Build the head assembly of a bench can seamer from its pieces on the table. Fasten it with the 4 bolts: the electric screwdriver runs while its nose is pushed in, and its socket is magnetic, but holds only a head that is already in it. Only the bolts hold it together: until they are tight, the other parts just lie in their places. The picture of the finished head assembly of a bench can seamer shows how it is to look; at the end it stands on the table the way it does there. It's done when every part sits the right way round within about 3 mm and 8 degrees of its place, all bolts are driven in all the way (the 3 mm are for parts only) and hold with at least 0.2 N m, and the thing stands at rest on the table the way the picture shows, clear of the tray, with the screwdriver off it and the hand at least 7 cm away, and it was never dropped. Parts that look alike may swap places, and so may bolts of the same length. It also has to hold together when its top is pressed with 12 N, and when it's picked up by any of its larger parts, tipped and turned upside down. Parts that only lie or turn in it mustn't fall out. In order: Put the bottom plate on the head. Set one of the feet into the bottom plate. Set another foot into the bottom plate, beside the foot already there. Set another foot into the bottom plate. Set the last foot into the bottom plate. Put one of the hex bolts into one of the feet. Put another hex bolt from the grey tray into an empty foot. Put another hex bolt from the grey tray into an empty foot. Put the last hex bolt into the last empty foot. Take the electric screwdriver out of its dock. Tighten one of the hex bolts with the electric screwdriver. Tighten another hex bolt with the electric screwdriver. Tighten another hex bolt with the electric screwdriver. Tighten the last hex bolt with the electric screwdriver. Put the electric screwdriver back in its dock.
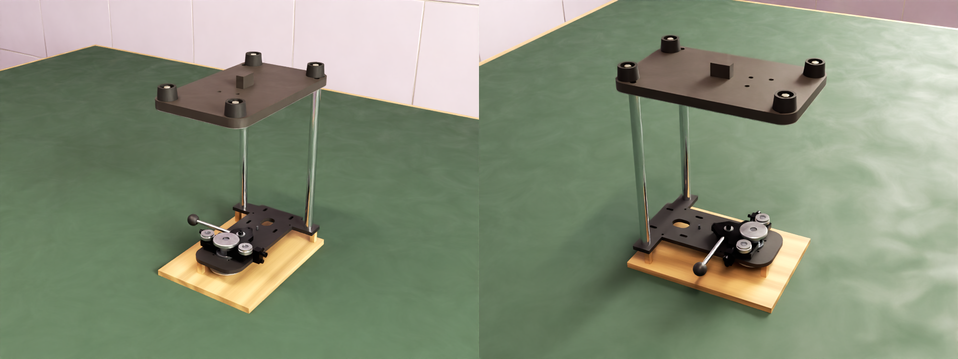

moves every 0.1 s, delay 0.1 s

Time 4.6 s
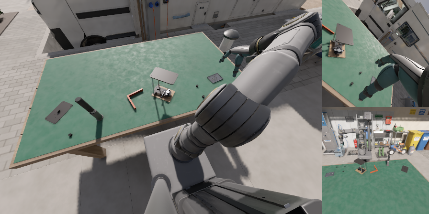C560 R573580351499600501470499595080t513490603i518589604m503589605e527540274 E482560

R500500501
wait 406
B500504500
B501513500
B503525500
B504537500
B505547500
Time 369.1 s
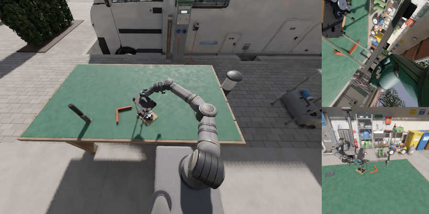C555 R467647387420533550448504415000t515533590i516544592m506537559e563620323 E501555

hold
hold
hold
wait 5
Rt501502499
R501498500
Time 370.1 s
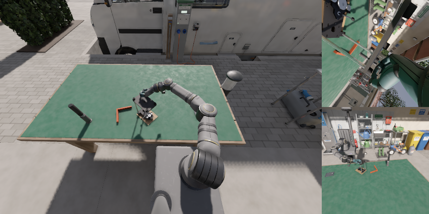C555 R467647387420533550448504415000t514533590i516544592m506537559e563620323 E501555

R501495500
R500493500
R500491500t500501499
R500490500
R500491500
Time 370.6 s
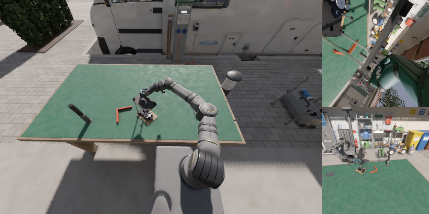C555 R467645387420533550448504415000t515533590i516544592m506537559e563619323 E501555

R501492500
hold
hold
hold
hold
hold
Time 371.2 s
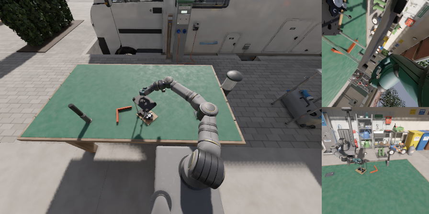C555 R467643387420533550448504415000t515533590i516544592m506537559e564618323 E501555

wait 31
R501498500499501500500
R503497499499501499500
R508494499499503498500
R514492498498505497500
R522490498497509496500
R529491496495511494500
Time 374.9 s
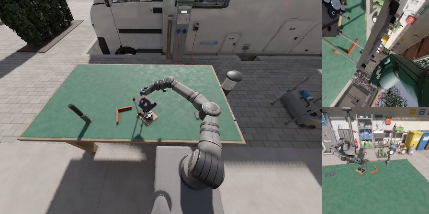C555 R470641386423536552445504417000t515533590i516544592m506537559e566616322 E501555

R537495495494515493500
R543499494492517491500
R549506494491520491500
R552511494489521491500
R553517494488522491500
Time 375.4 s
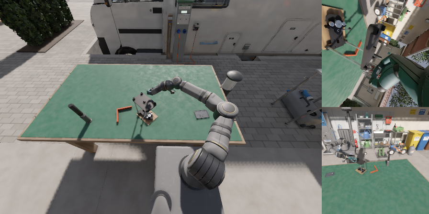C555 R478642385440548564428503430000t515533590i516544592m506537559e572608316 E501555

R552521494488522491500
R552523493487522492500
R552523493487522493500
R552522493487522494500
R552522494486522494500
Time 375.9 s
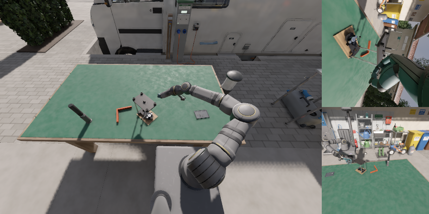C555 R499650383466564569411502454000t515533590i516544592m506537559e582597305 E501555

R553523496486522495500
R553524497485522495500
R553524498486521496500
R553524498485521497500
R554524498485522498500
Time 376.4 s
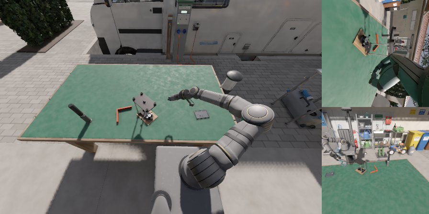C555 R520660381490578561402502481000t515533590i516544592m506537559e585589298 E501555

R554524497485522499500
R554524496486522500500
R553525496486522501500
R553525497486522502500
R553525497485522502500
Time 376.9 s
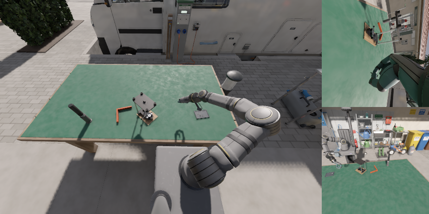C555 R541670379505589545401501510000t515533590i516544592m506537559e587587294 E501555

R554525497485522503500
R554525497486522504500
R555525498487522505500
R556525498487522506500
R556525498487522506500
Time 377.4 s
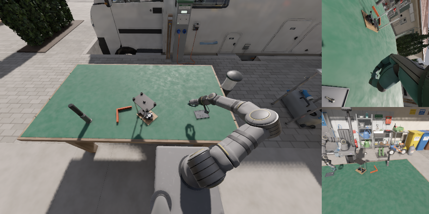C555 R562680377511596525408500539000t515533590i516544592m506537559e589590293 E501555

R556525498487521507500
R553524498488521507500
R550523498489520508500
R543521497491518507500
R536520497493515506500
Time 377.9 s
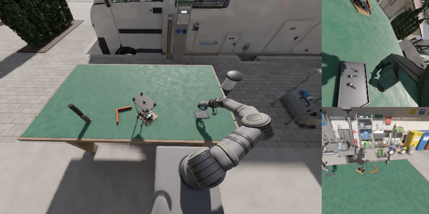C555 R583690376505600506422500563000t515533590i516544592m506537559e591598294 E501555

R528517497495511505500
R521514497496508503500
R513511498498505502500
R507508499
hold
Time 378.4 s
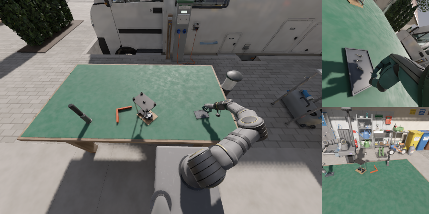C555 R592696374500600500431500573000t515533590i516544592m506537559e591606295 E501555

R501502500
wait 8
R500500500
hold
R500502500
R500504499
R500506499
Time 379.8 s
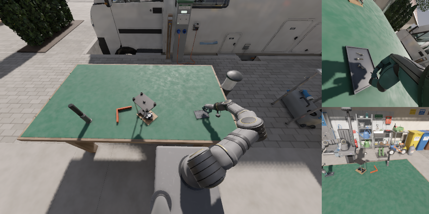C555 R593697374499600500432500573000t515533590i516544592m506537559e591607295 E501555

R499506500
R499506500
R499505501t500499500i500501500
R500504500
Rt500498500i500502500
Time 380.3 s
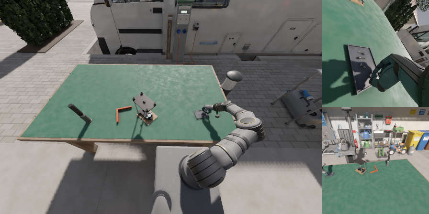C555 R592699374499600500432500573000t515533590i516544591m506537559e591609296 E501555

Rt500498500i499504500m500500501
Rt500498500m500500502
hold
R500498501i500501500m500500502
R502495502
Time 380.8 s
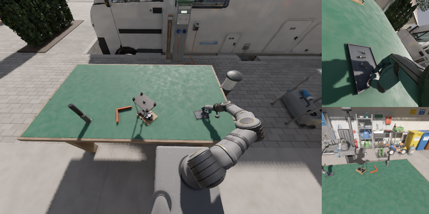C555 R592700374499600500432500573000t515531590i515548592m506537561e591609296 E501555

R503492504
R505489506
R507488507
R507489507
R506492506
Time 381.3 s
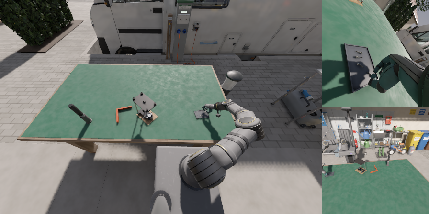C555 R594697375499600500432500573000t515531590i515549591m506537562e591608297 E501555

R504495504
hold
hold
hold
hold
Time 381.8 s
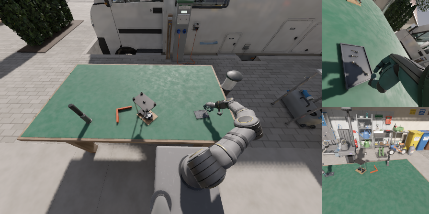C555 R595695377499600500432500573000t515531590i515549591m506537562e590609298 E501555

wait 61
R499500500
R499501499
R498504498
R497507496500499500500
R495510495
R495511495500498500500
R495511496
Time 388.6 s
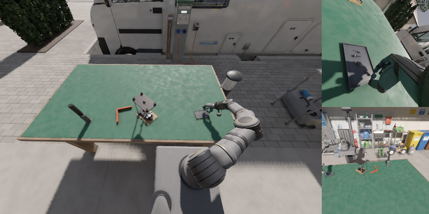C555 R594697376499600500431500573000t515531590i515549591m506537562e590609297 E501555

R497509497
hold
hold
R500501500
hold
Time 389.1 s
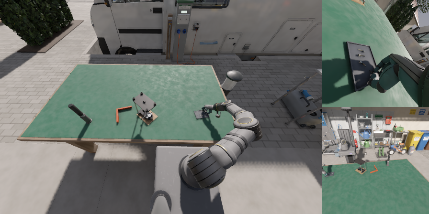C555 R593700375499600500430500572000t515531590i515549591m506537562e590611297 E501555

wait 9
R500500500
R500501500
hold
R500502500
Rt500503500i500497500
Rt500504500i500495500
Rt500504500
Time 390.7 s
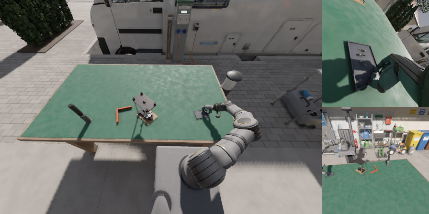C555 R594701375499600500430500572000t515531590i515548591m506537562e590611297 E501555

R499501500t500504500i501496500
Rt500500499i500499500
Rt500501499i500499499m500500499
R500502500m500500497
R500501500i500498499
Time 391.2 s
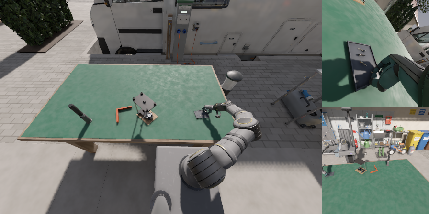C555 R593701375499600500430500572000t514533590i516545591m506537562e590611297 E501555

Rm500500497
hold
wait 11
Re497497504
hold
hold
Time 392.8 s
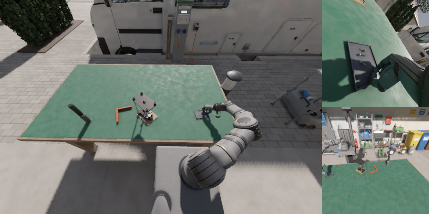C555 R593700375499600500430499572000t514533590i516544591m506537558e590611297 E501555

hold
R500503500
R500502500t501502500
R501501500i500499500
R501499500
R500497500t501502499
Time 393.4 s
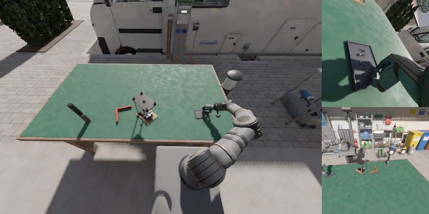C555 R595695374499600500429500571000t515533590i516544591m506537558e593605297 E501555

R500494500
R500493500
R500493500
R500495500
hold
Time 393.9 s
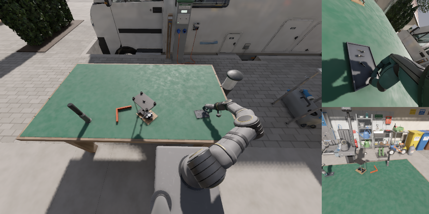C555 R595694374499600500429500571000t515534590i516545592m506537558e593604296 E501555

hold
hold
hold
Ri500498499
hold
hold
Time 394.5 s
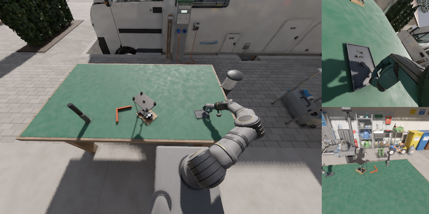C555 R595693374499600500429500571000t515534590i516545592m506537558e593603296 E501555

hold
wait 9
Rt500501500
hold
hold
hold
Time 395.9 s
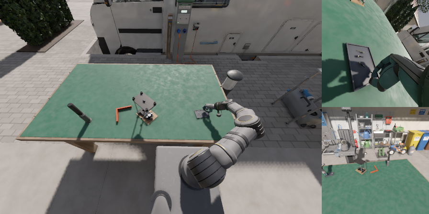C555 R595693374499600500429500571000t515534590i516544592m506537558e593603296 E501555

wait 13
Rt499501499
hold
hold
hold
hold
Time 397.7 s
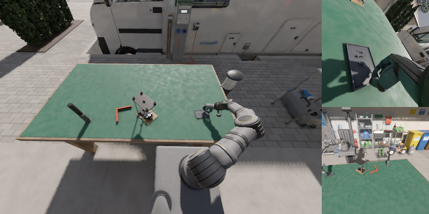C555 R595693374499600500429500571000t515534590i516544592m506537558e593603296 E501555

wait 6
R499498500t500501500
R499496500
R495493501500498499500
R489490501501496498500
R481487501502493497500m500500501
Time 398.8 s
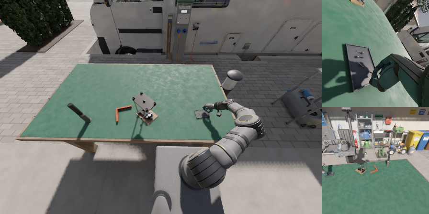C555 R595692374500600500429500570000t514533590i516544592m506537558e593602296 E501555

R475483501504490496500
R467480501505487494500
R460477501507484493500
R454475502508482493500
R450474502509480493500
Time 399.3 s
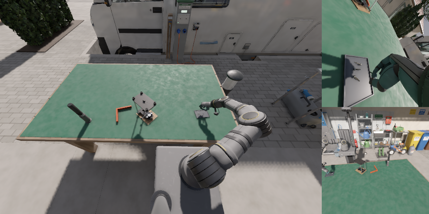C555 R585686374506600506420501560000t514534590i516544592m506537559e592594295 E501555

R448474503509480493500
R447475502510479493500
R447475502510479494500
R447475502511479495500
R447476503511479495500
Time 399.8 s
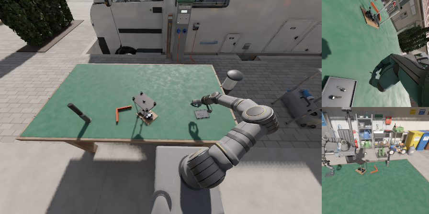C555 R566676375512597521407503537000t514534590i516544592m506537559e589584295 E501555

R446477504511479496500
R446477504512479496500
R446477503512478497500
R447476503512478498500i500499499
R449476503512478498500
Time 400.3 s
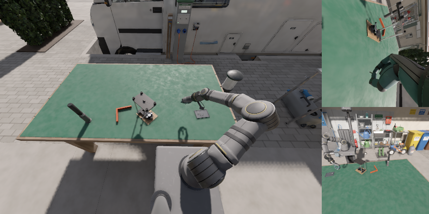C555 R545667377509592539401505510000t514534590i516544592m506537559e585579296 E501555

R450476503512479499500
R450476503512479500500
R450477503512479501500
R450477503513478501500
R450476503513478502500
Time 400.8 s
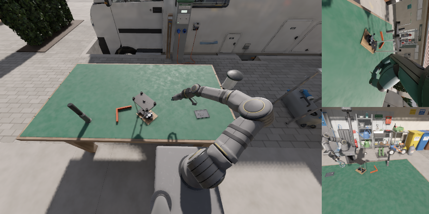C555 R525657378497584554402507483000t514534590i516545592m506537559e583578298 E501555

R450476504512478503500
R450475504512478503500
R449475504512478504500
R449475504512478504500
R449476505511478505500
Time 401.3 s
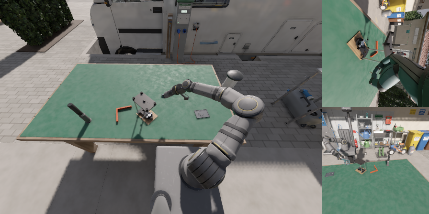C555 R504648380477574563411510456000t514534590i516545592m506537559e580582304 E501555

R450476506511478506500
R450477506511478507500
R450480506511479507500
R450484505510479508500
R451490505509479508500
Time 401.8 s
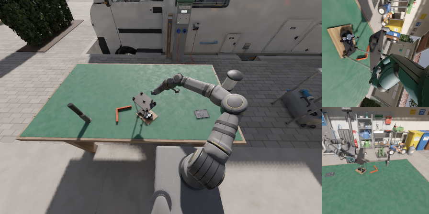C555 R484638382453562563427512433000t514534590i516545592m506537559e573589312 E501555

R454497505508480508500
R459503504507483507500
R466508503506486506500
R474510501505489505500
R482510501
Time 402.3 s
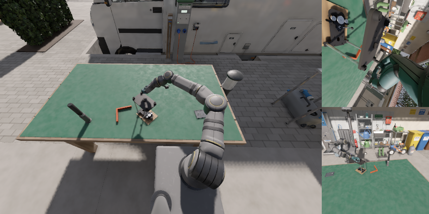C555 R467639386433550555443513419000t514534590i516545592m506537559e560602322 E501555

R489508500502495502500
R495505500501498501500
hold
R500501500
Rt501500500
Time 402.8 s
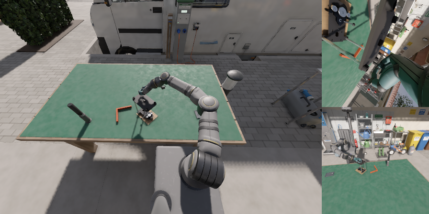C555 R462642386428546551449514415000t514534590i516545592m506537559e555606323 E501555

hold
hold
hold
Rt500501500
hold
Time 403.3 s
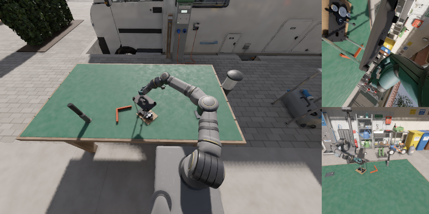C555 R461642386428546551449514415000t515533590i516544591m506537559e555606324 E501555

hold
hold
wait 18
Rt499501500
hold
hold
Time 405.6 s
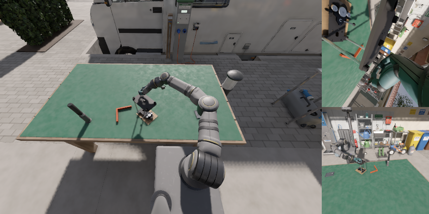C555 R461642386428546551449514415000t515534590i516545591m506537559e555606324 E501555

hold
hold
hold
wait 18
Rt500501499
hold
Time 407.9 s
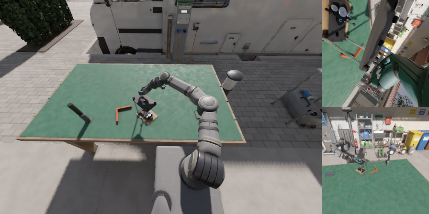C555 R461642386428546551449514415000t515534590i516545592m506537559e555606324 E501555

hold
hold
hold
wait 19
Rt501500500
hold
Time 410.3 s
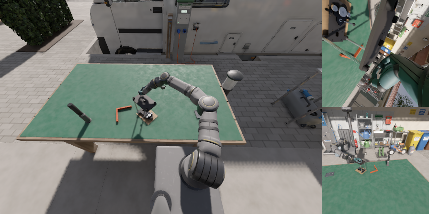C555 R461642386428546551449514415000t514534590i516545592m506537559e555606324 E501555

hold
Rt500501500
hold
hold
hold
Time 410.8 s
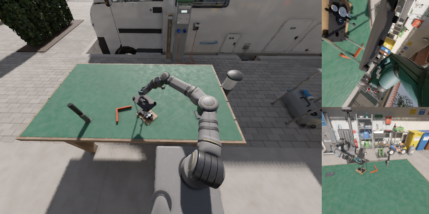C555 R461642386428546551449514415000t515534590i516545591m506537559e555606324 E501555

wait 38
Ri500499500
hold
hold
hold
hold
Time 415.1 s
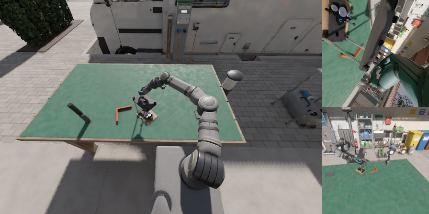C555 R461642386428546551449514415000t515534590i516545592m506537559e555606324 E501555

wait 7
Rt499501499
hold
hold
hold
hold
hold
